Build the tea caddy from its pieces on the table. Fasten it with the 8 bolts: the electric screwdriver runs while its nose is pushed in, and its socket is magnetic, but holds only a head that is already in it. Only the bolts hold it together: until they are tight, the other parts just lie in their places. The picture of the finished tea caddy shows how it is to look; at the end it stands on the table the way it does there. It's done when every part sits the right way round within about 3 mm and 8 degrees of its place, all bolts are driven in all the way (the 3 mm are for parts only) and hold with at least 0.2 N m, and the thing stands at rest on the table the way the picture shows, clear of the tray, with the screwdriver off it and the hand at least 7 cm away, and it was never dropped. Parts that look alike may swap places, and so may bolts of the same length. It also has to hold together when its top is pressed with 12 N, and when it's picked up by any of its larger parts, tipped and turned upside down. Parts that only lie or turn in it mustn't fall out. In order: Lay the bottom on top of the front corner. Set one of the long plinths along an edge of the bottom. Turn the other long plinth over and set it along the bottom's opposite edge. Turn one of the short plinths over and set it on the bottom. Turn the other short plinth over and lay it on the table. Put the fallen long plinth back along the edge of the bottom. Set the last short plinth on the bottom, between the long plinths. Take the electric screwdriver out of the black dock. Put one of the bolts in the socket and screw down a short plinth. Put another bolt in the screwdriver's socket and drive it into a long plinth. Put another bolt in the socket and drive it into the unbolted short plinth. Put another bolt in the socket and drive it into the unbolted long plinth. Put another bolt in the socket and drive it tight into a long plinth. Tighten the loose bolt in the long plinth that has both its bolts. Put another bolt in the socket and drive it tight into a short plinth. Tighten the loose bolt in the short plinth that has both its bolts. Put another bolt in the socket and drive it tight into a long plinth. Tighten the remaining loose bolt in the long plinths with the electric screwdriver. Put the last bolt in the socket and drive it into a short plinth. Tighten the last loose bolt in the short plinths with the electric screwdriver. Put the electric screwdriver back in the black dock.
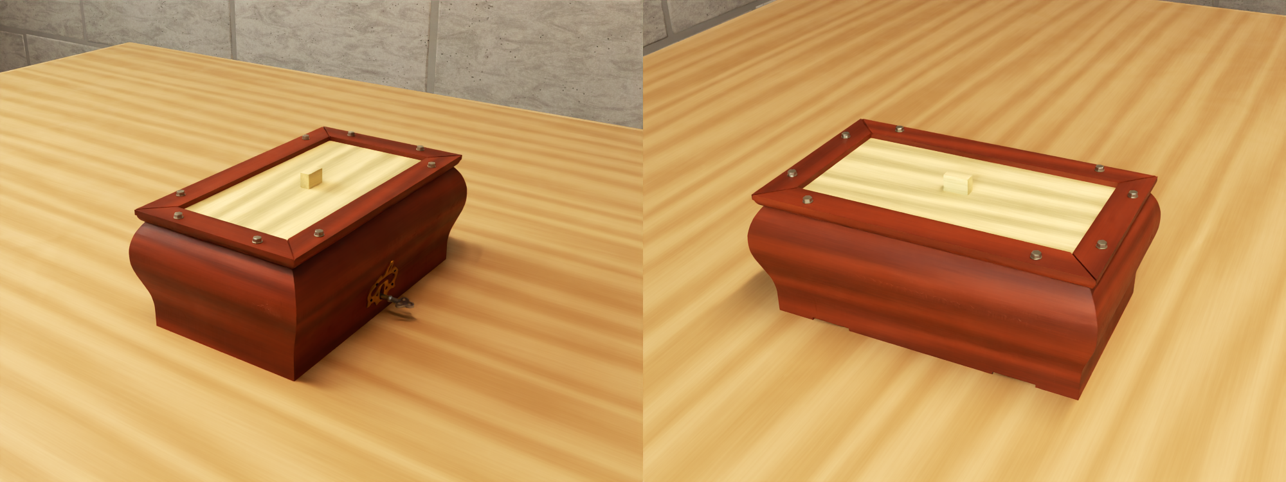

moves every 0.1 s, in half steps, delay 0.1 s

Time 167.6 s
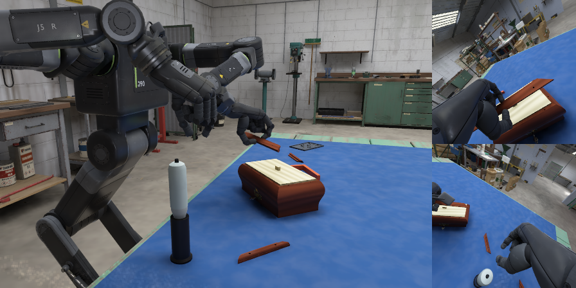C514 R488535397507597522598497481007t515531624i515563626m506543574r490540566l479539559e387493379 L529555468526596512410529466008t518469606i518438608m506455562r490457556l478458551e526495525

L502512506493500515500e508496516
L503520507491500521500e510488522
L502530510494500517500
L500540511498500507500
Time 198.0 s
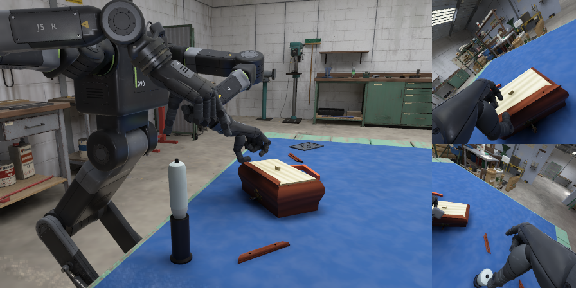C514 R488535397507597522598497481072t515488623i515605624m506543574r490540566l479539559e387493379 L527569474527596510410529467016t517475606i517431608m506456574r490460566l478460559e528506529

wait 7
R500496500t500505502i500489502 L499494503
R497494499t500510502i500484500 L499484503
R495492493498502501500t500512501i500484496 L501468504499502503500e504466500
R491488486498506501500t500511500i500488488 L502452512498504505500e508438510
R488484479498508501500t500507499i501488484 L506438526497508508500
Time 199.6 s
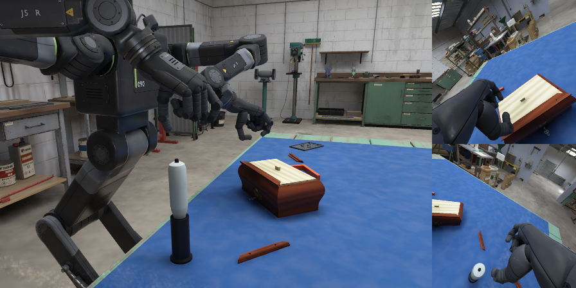C514 R484531390509598519597496475035t516509620i517573608m506543574r490540566l479539559e381484382 L530552484516599501404515476016t517475606i517431608m506456575r490460566l478460559e534489552

R481478467496510501500t501509490i500498500 L533448597489532521500
R479480463496510501500t499501500 L529456598491532514500
R477482455496512501500t500502500i501496499m500500498r500500499l500500499 L527458599490532508500e447490681
R472490451494514502500t500502499i501496499m500500497r500500497l501500497e479468519 L527462599491532504500
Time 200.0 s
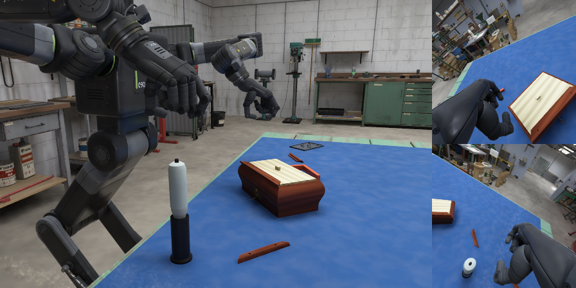C514 R480527382509598516595496468025t516518608i517571608m506543574r490540566l479539559e377479386 L536542503501600492400501498016t517475606i517431608m506456575r490460566l478460559e528485590

R467498442494516502500m500500497 L529466603492534501500
R461508431493518503500t500502498m500500497r500500497l501501497 L532468606492534501500
R457526427491520504500t500503499i499503501m500500503r500500502l500500502 L533476603493534503500
R457540420491522504500r500500502 L534476600491534504500
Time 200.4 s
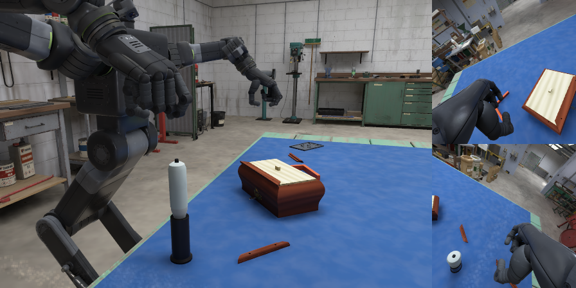C514 R472528369509599511590496457020t516521606i518568607m506543570r490540562l479539556e372472390 L541535524497599486402500522016t517475606i517431608m506456575r490460566l478460559e508489621

R460552419491522505500l500500502 L532480601491534504500
R464562424493522505500t501500500r500500502l500500501 L530484596492532501500
R464570428493520505500l500500501 L526490584494528500500
R463576433493518505500 L521496565496522501500
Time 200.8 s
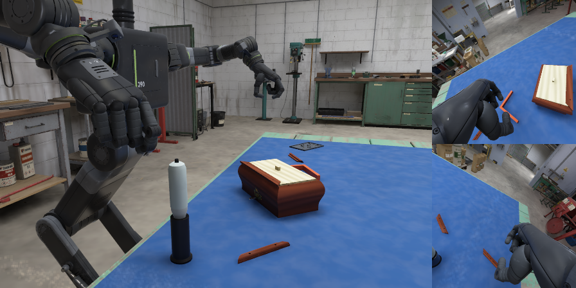C514 R464539353508600504583496444019t517523606i517571608m506543574r490540565l479539559e372472390 L546531544492598481410501543016t517475606i517431608m506456575r490460566l478460559e488496635

R469582435493516505500 L516500543499516503500
R474586437493516505500 L511500524498510501500
R473592442495516504500 L508500510
R473592446495514504500
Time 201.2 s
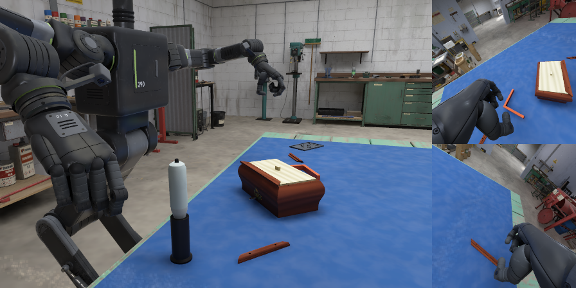C514 R457556340505600500576496435020t517523606i517571608m506543574r490540566l479539560e376476386 L548531552489597480415501552016t517475606i517431608m506456575r490460566l478460559e485497636

R472592449495514504500
R471588451495512504500
R475572458497510503500
R483554468497508503500
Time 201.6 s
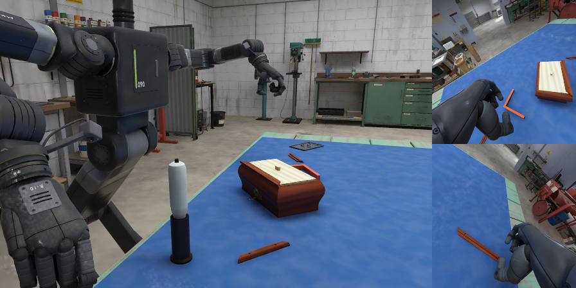C514 R451575330502600497570497429020t517523606i517571608m506543574r490540566l479539560e381484382 L548531552489597480415501552016t517475606i517431608m506456575r490460566l478460559e485497636

R490538480496506501500
R495522491496504501500
R499508496
hold
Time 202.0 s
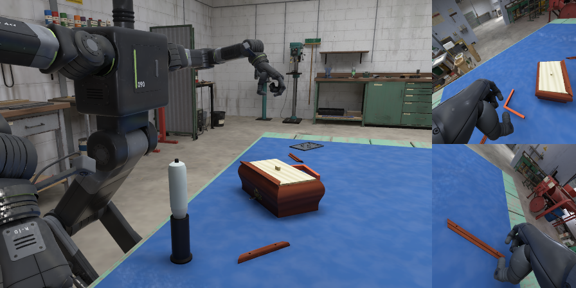C514 R448582327501600495567496426020t517523606i517571608m506543574r490540566l479539560e382488381 L548531552489597480415501552016t517475606i517431608m506456575r490460566l478460559e485497636

hold
hold
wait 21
R505500502
R511506506
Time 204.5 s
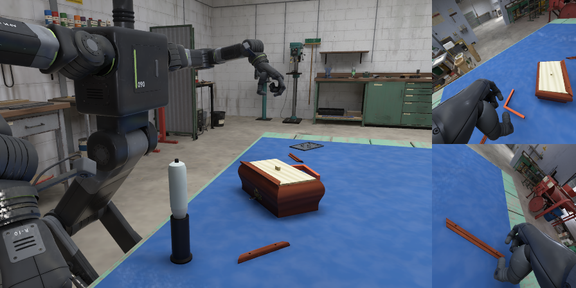C514 R448582326501600495567496426020t517523606i517571608m506543574r490540566l479539560e382488381 L548531552489597480415501552016t517475606i517431608m506456575r490460566l478460559e485497636

R520514512
R532524518502500499500
R545536523
R556546530
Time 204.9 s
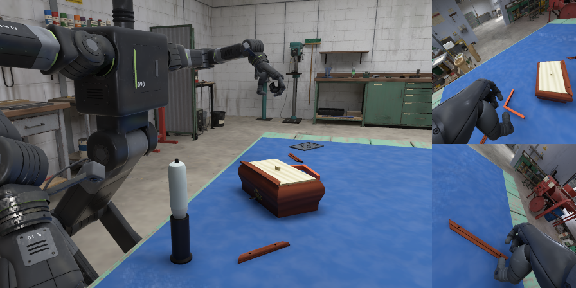C514 R453586329501600496567496426020t517523606i517571608m506543574r490540566l479539560e384493380 L548531552489597480415501552016t517475606i517431608m506456575r490460566l478460559e485497636

R562552532499498498500
R556550530
R543546522
R529538515
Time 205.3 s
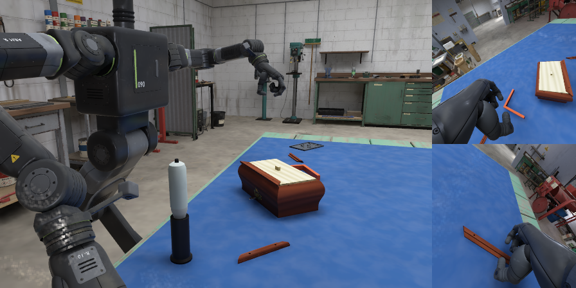C514 R464596335502600496568496427020t517523606i517571608m506543574r490540566l479539560e390504378 L549531552489597480415501552016t517475606i517431608m506456575r490460566l478460559e485497636

R515528507
R506516504
R503508501
hold
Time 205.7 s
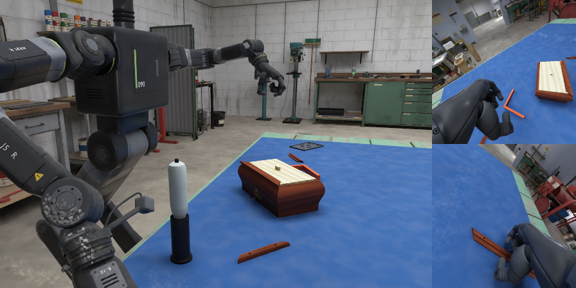C514 R467601337502600496568496427020t517523606i517571608m506543574r490540566l479539560e392508378 L549531552489597480415501552016t517475606i517431608m506456575r490460566l478460559e485497636

hold
R500500500
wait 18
R502500499
R502502499
R501504497
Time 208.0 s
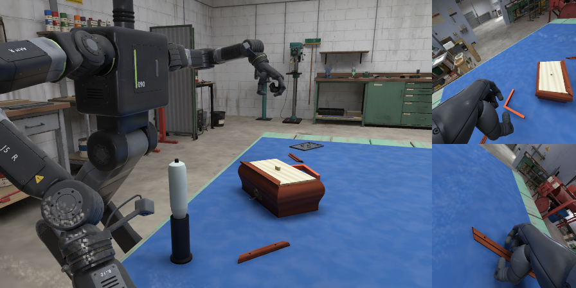C514 R467602336502600496568496427020t517523606i517571608m506543574r490540566l479539560e392509378 L549531552489597480415501552016t517475606i517431608m506456575r490460566l478460559e485497636

R499506498
R499508498
R501510497
R503512497
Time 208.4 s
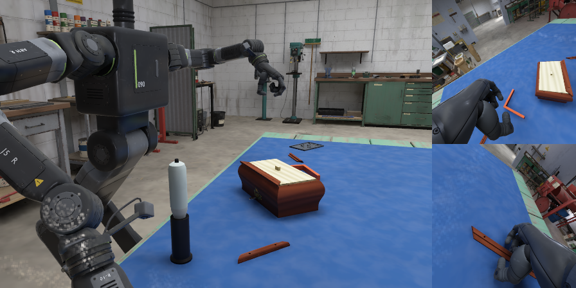C514 R467604336502600496568496427020t517523606i517571608m506543574r490540566l479539560e393510378 L549531552489597480415501552016t517475606i517431608m506456575r490460566l478460559e485497636

R501512497
R500510500
R500510500
R502510499
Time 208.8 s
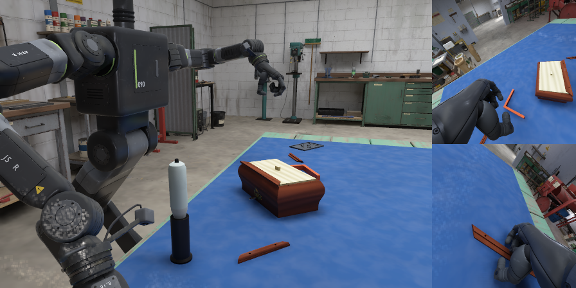C514 R467606335502600496568496427019t517523606i517571608m506543574r490540566l479539560e394512378 L549531552489597480415501552016t517475606i517431608m506456575r490460566l478460559e485497636

R501512502
R501498502i500501501
hold
Ri500501501
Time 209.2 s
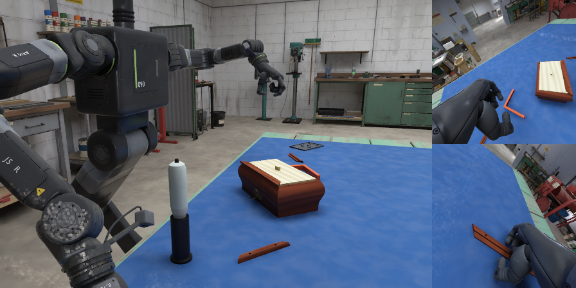C514 R467606336502600496568495427020t517523606i517571608m506543574r490540566l479539560e394512378 L549531552489597480415501552016t517475606i517431608m506456575r490460566l478460559e485497636

hold
hold
hold
hold
hold
hold
hold
hold
Ri499501500
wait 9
Ri500501501
hold
hold
Rt500501501i500499501
Rt500501500i500498500
R501502502t500504499i501496498m500500498r500500498l500500498
Rt500507498i501493497m500500497r500500497l501500497
R501502502m500500497r500500497
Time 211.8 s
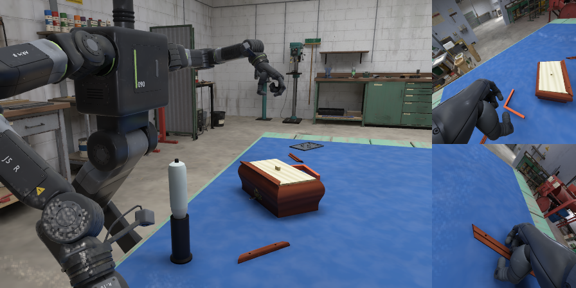C514 R467606336502600496568496427016t517525606i517568607m506544573r490540565l479539559e394512378 L549531552489597480415501552016t517475606i517431608m506456575r490460566l478460559e485497636

R502500499t500505499m500500497r500500497l501501497
Rt500504500i500497500m500500497r500500497
R502500499i500497500m500500497r500500497l500500498
R500502500t501504499i501496500m500500497r500500497l500500498
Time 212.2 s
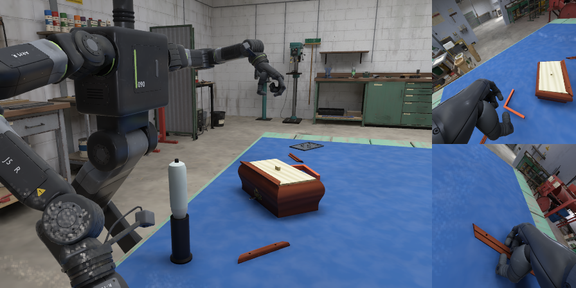C514 R467607336502600496568496427008t517530605i518564606m506544569r490540561l479540555e394512378 L549531552489597480415501552016t517475606i517431608m506456575r490460566l478460559e485497636

Rt501503499m500500497l500500498
R500504500t500502499i500498500m500500497r500501497l500501498
Rt500501500m500501498r500501499
Ri500498500m500501500r499502500l500501500
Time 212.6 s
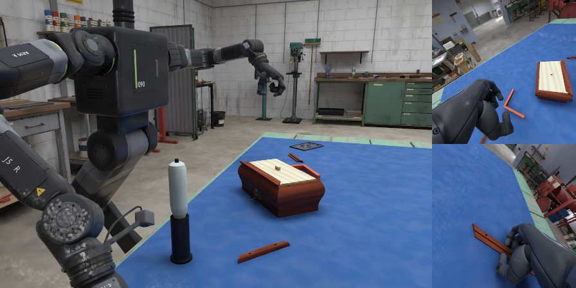C514 R467606336502600496568495427008t517531605i518564607m506544565r490542558l479541553e394512378 L549531552489597480415501552016t517475606i517431608m506456575r490460566l478460559e485497636

Rt501503499i501496499
Rt501505498i501494498m500500499r500501499
Rl500501499
Rt501506498i501493498m500500498r500501498
R500502500t500506498
Rm500501499l500500499
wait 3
Rr500500499
hold
Re491518505
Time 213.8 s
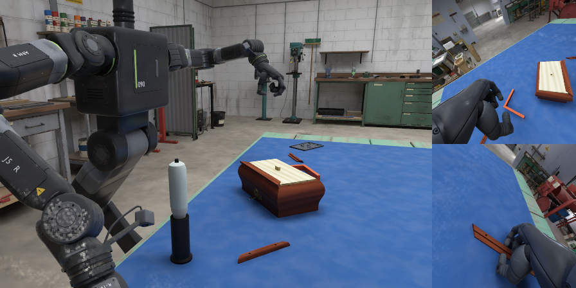C514 R467606335502600496568495427008t518531606i518563607m506545563r490543556l478542551e394512378 L549531552489597480415501552016t517475606i517431608m506456575r490460566l478460559e485497636

hold
hold
hold
hold
